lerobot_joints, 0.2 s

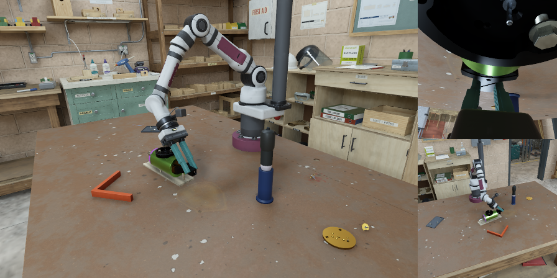R joints 2 48 103 36 64 17, 377 149 59, -12 66 -74, -98 -21 -3, 18. Camera 679 774 408, -48 -80 -35, -85 52 -3
{"j1.pos": 1.6, "j2.pos": 47.8, "j3.pos": 102.9, "j4.pos": 36.5, "j5.pos": 63.7, "j6.pos": 16.6, "grip.pos": 22}

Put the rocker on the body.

{"j1.pos": 1.8, "j2.pos": 48.5, "j3.pos": 102.7, "j4.pos": 36.6, "j5.pos": 63.3, "j6.pos": 16.2, "grip.pos": 0}
